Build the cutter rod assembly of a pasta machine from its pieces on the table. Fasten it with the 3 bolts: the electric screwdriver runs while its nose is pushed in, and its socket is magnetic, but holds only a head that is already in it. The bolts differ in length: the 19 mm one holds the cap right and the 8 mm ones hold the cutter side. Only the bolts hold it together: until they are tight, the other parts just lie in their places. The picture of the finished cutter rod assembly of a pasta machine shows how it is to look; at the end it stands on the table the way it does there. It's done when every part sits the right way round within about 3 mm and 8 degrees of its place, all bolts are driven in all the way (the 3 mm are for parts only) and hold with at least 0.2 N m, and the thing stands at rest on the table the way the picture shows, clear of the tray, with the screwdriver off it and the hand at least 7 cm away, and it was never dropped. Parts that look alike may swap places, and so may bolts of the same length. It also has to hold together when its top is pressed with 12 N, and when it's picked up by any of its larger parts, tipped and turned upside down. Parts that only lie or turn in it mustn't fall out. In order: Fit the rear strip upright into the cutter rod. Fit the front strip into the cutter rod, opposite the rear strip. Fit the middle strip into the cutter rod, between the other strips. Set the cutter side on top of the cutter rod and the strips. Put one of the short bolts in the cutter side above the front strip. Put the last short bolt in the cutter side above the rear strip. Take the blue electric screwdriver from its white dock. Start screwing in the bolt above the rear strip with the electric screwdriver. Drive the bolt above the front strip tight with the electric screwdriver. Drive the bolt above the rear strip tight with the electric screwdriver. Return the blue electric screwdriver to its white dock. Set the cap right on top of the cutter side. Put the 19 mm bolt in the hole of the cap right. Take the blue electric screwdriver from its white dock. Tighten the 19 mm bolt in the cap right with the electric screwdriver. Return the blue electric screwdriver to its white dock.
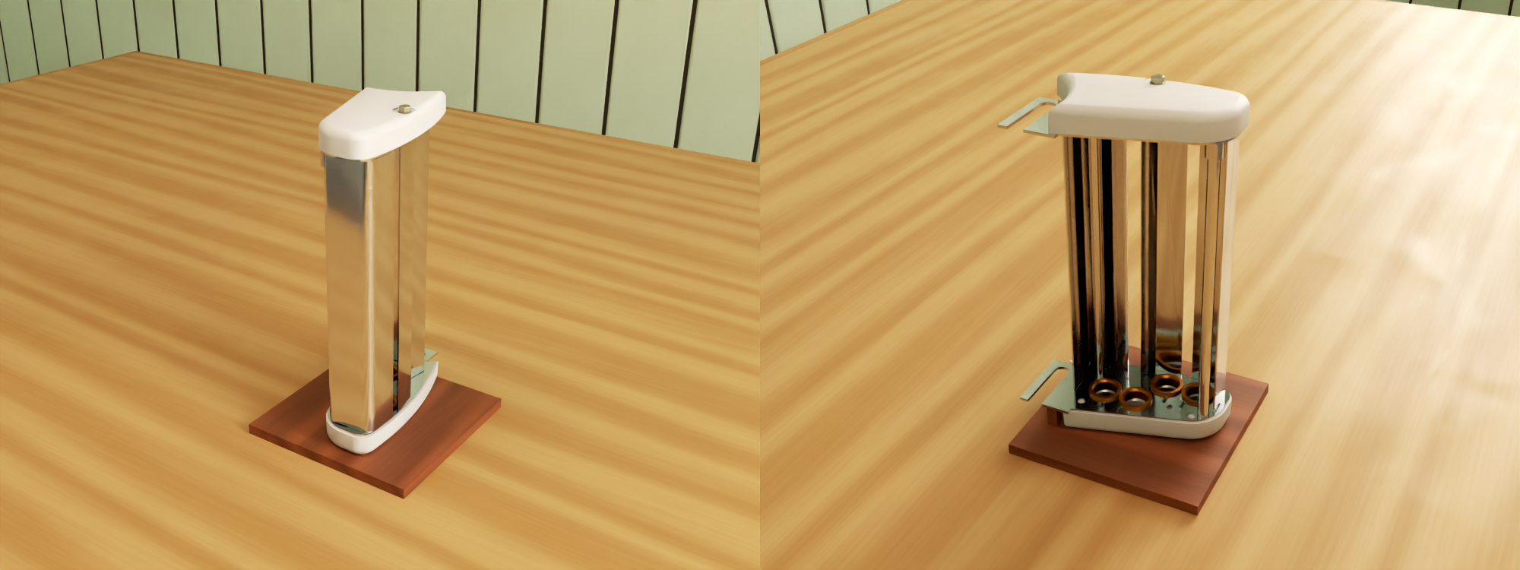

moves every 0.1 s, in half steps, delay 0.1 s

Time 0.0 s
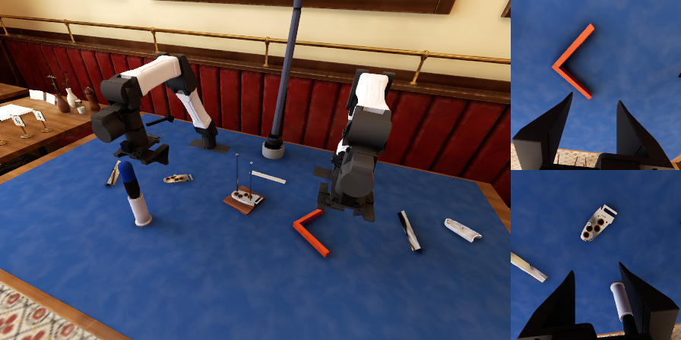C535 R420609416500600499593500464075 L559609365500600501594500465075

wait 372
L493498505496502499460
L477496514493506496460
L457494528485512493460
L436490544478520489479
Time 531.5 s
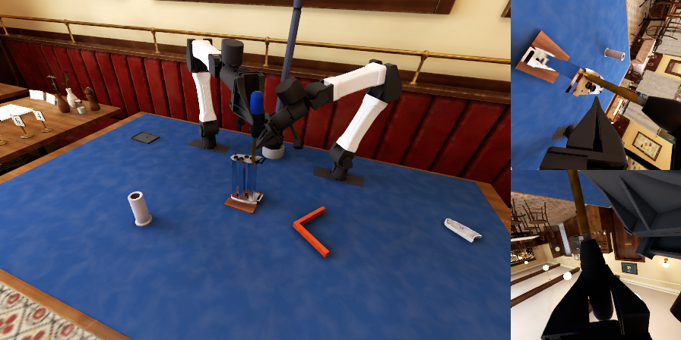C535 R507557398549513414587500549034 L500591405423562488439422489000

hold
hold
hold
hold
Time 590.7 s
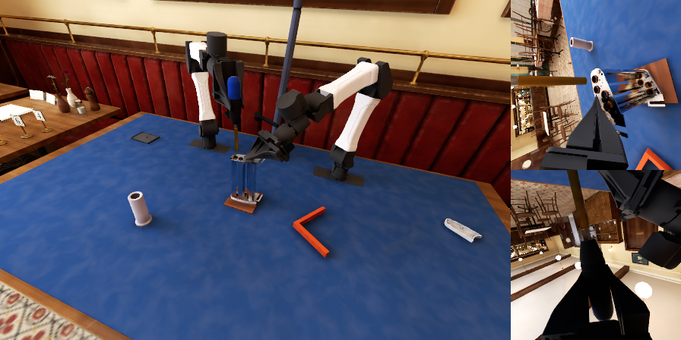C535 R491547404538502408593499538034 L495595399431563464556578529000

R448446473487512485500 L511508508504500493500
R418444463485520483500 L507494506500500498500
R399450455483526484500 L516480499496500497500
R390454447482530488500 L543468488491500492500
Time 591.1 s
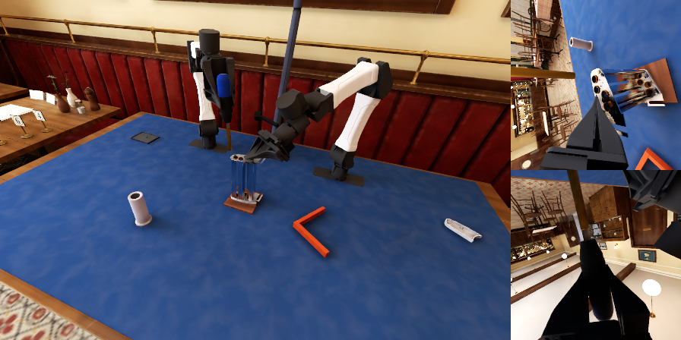C535 R480545400530501404595494529034 L495594399431563464555578529000

R391462443483532492500 L572466478487502483500
R392474441486532499500 L599472467483502474500
R392484439489532502500 L614480464482504470540
R392490439491530504500 L620488463482504468540
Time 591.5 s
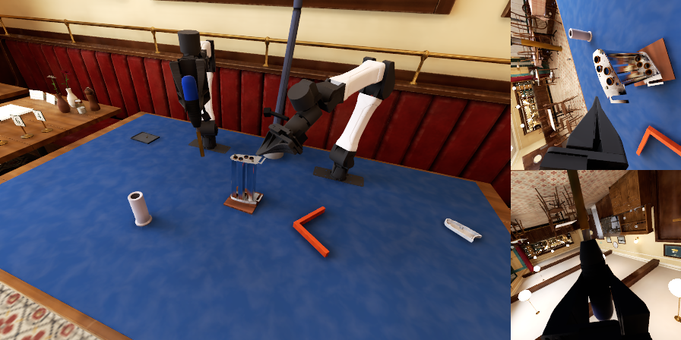C535 R459546390510501400599493510034 L509588394438567459564573522000

R390494441491530506500 L619496459485502466540
R385500446491530506500 L616504452489500465534
R387506452493530507500 L609510445492498468500
R388510459493528507500 L607516438496496471500
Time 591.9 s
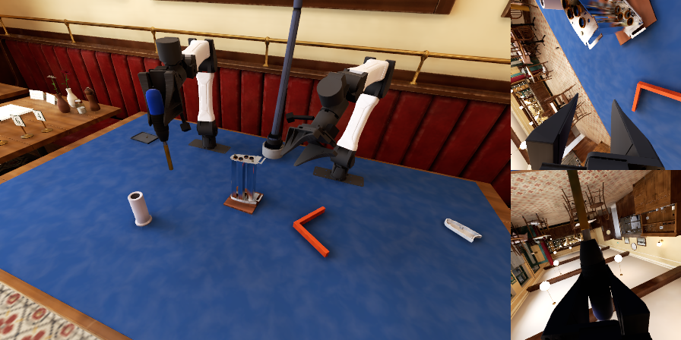C535 R439553380491505400600496491034 L530588385453574452579560515062

R395516466492526509500 L604520434498494471500
R403522474492522509500 L603520436502494472500
R422522480490518508500 L606520440503494474500
R448518485489512506500 L610524443505492476500
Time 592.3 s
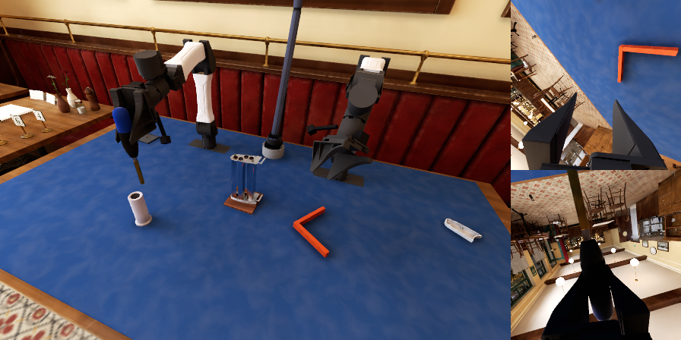C535 R421563375477509403597499476034 L549591373470580449588545518062

R471504490 L613526446506492479500
R487486493 L612526450508492481500
R495472493487502505500 L613526456508494483500
L614526462510494484500
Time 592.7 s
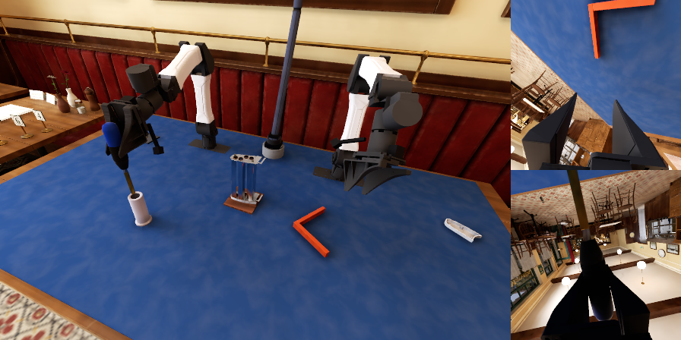C535 R416569375473510404596500473034 L570595362484585450592531525062

L616528471511494486500
L617530477511492488500
L618534483513492488500
L619536490512494490500
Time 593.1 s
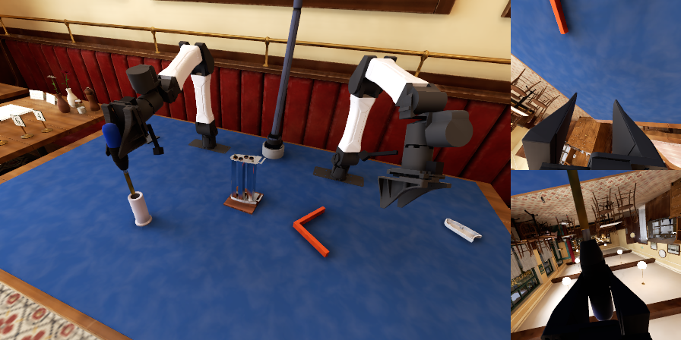C535 R416569375472510404596500472034 L592601357495589455593521532062

L619538496512494490500
L620538504512494492500
L618538510512494492500
L622538515511494494500
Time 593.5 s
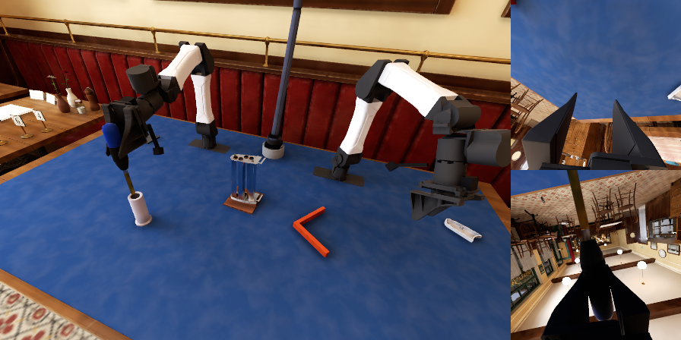C535 R416569375472510404596500472034 L614607356503592462592513537062

L618540520511494494500
L617542526511494496500
L614544532511494496500
L611544537509496498500
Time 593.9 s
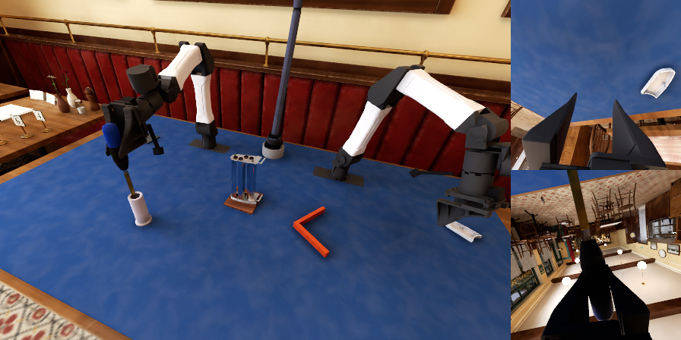C535 R416569375472510404596500472034 L636615360507595469591507542062

L606546542509496498500
L597550546509496498500
L584550546508496500500
L565544540506496499500
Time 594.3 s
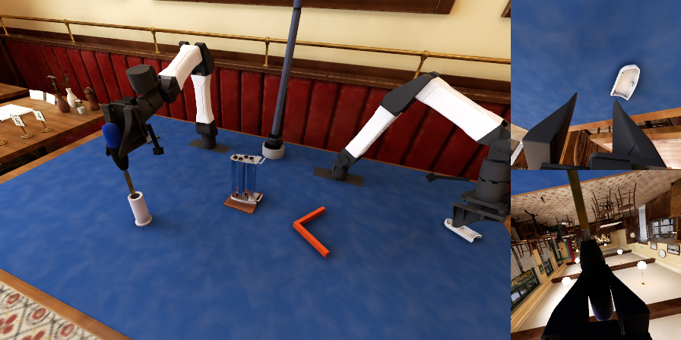C535 R416569375472510404596500472034 L654624368509596475589503545062

L549536530506498499500
L534532521
L524528513502500500500
L513518507
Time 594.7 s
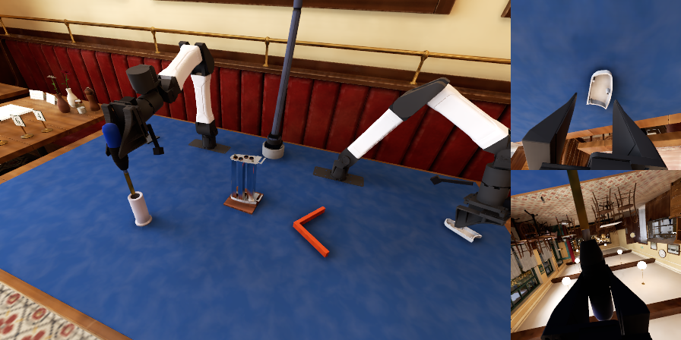C535 R416569375472510404596500472034 L663630374509597479589502546062

L506510501
hold
hold
L502502498500500500500
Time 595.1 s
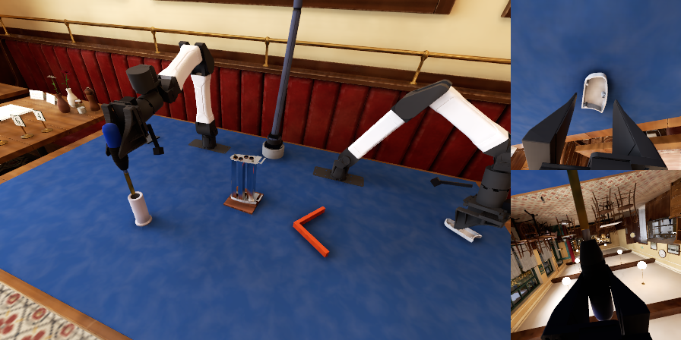C535 R416569375472510404596500472034 L664632374509597479588502547062

hold
hold
L500500500
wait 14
R500476492
R504498491
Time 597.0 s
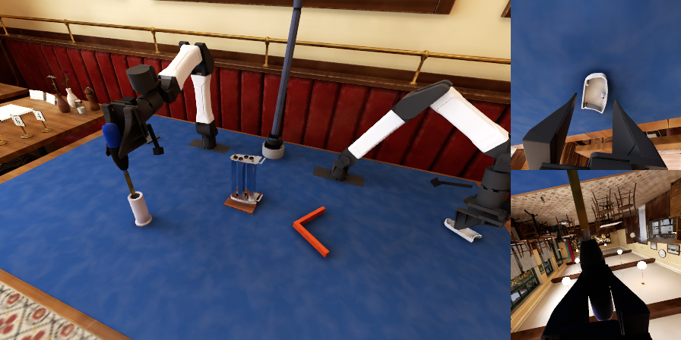C535 R417570375472510404596500472034 L664632374509597479588502547062

R504520493485498503500
R501532494
R499534494
R497536493
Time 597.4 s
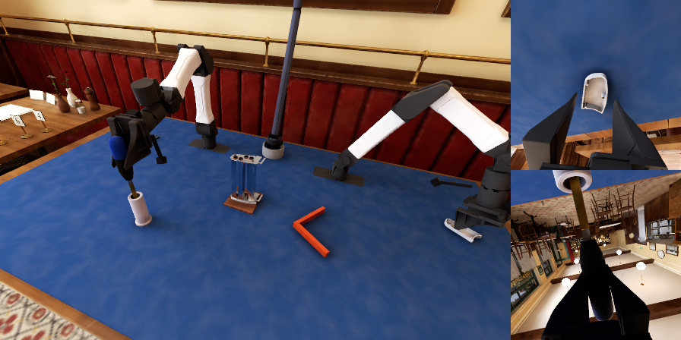C535 R417581375473510404596500473034 L664632374509597479588502547062

R500532492
R500526492
R498508491
R498488491
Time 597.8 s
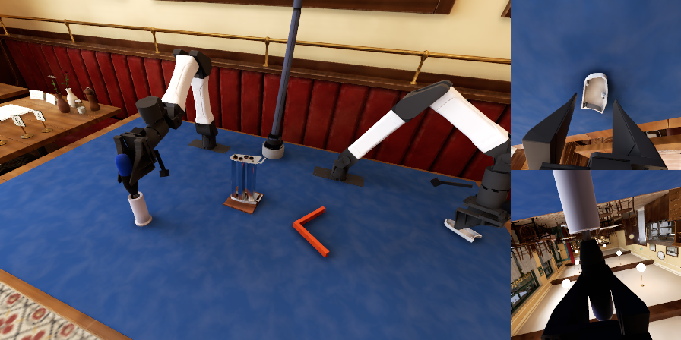C535 R417592375473510404596500473034 L664632374509597479588502547062

hold
hold
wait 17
R497470493
R497474493
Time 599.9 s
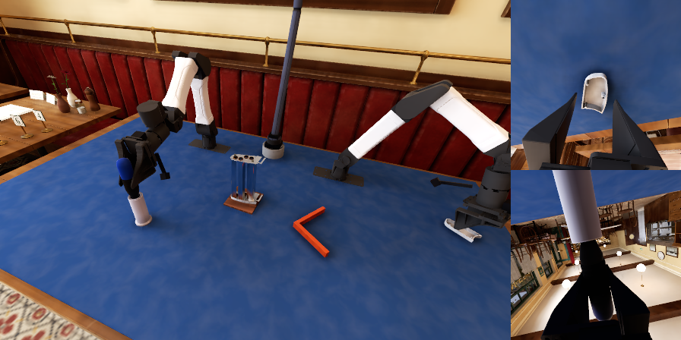C535 R417593375473510404596500473034 L664632374509597479588502547062

R499478494
R499478494483500503500
R497474493
hold
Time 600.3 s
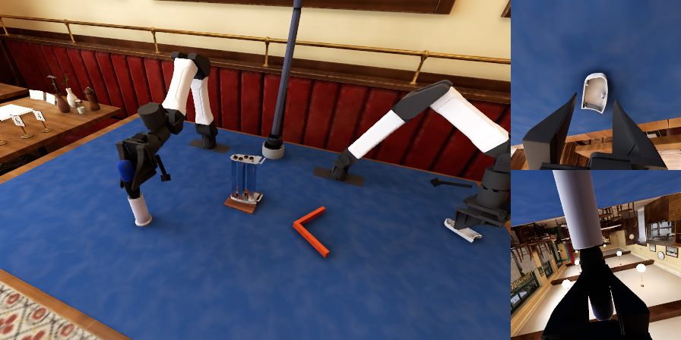C535 R417595375473509404596500473034 L664632374509597479588502547062

hold
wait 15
R499472494487500501524
R501486496494500501500
R500502500500500500500
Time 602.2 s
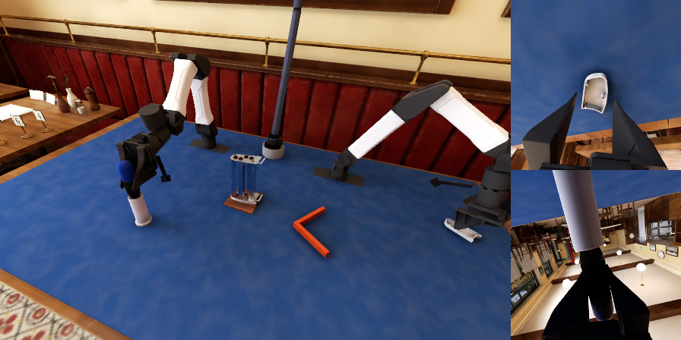C535 R417595375473509404596500473049 L664632374509597479588502547062

R500506500
hold
hold
hold
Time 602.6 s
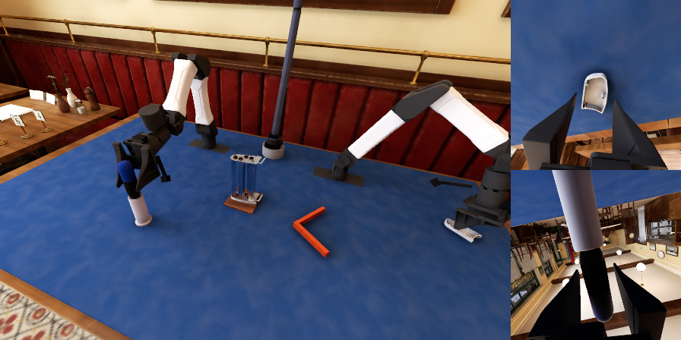C535 R417596375473509404596500473058 L664632374509597479588502547062

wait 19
L503506496
L506514493500498498500
L506522491
L506524493500496498500
L503518495
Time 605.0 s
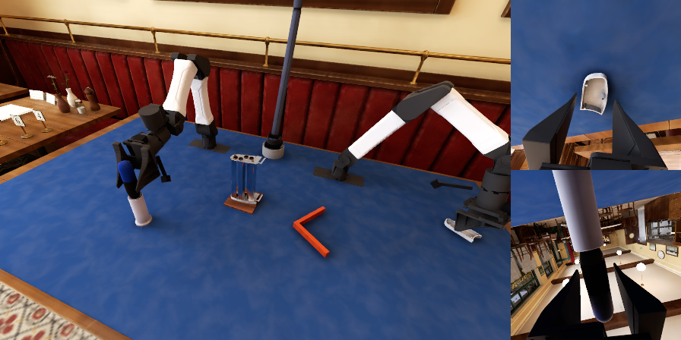C535 R417596375473509404596500473058 L664634373510597479588501547062

hold
L500506498
L500504500
hold
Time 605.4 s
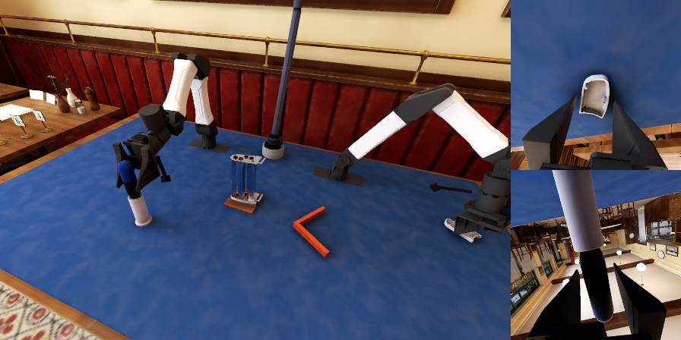C535 R417596375473509404596500473058 L665636373510597479588501548062

hold
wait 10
L502502500500500498495
hold
L500502498500500500495
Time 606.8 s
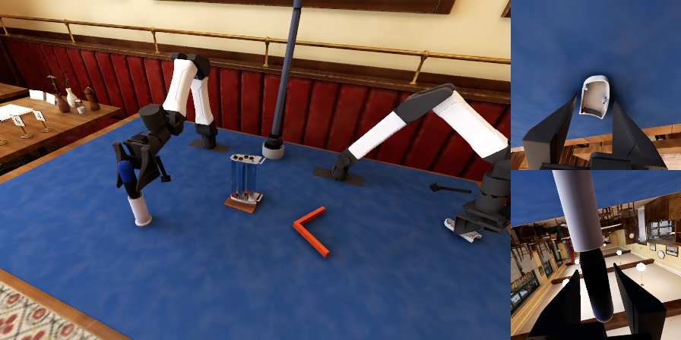C535 R417596375473509404596500473058 L664636373510597479588501548057

L500500498
L502500498500500500495
hold
L500500500500500500495
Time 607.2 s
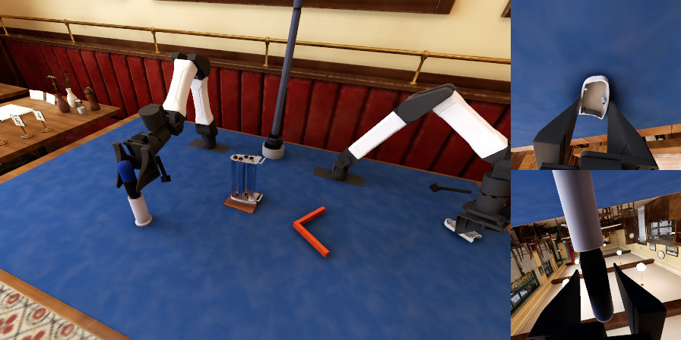C535 R417596375473509404596500473058 L665636373510597479588501548047

hold
L498500500500500500495
hold
hold
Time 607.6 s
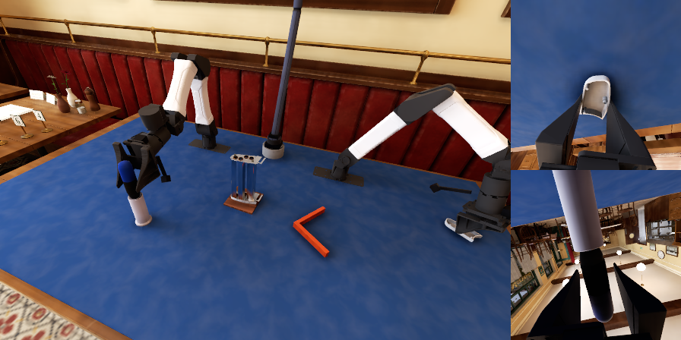C535 R417596375473509404596500473058 L665636373510597479588501548043

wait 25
R500500500
R502496511 L495490497
R505492524 L489478492495498503500
R509488535 L475466483491496506500
R510490539 L461462472484494507500
R517488546501498496500 L439462459477492512500
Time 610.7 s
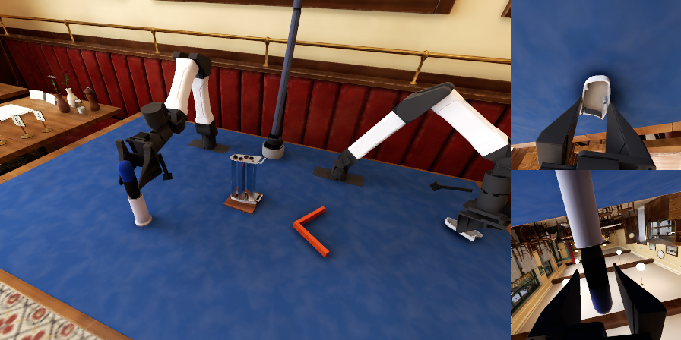C535 R419594379473509404596500473058 L662632371509597476587504549043

R526484554502496490500 L417466448472492517500
R546468556503492474500 L401468445469492520500
R564454554505488456500 L396468450468492524500
R582448527505482446500 L390468457468492526500
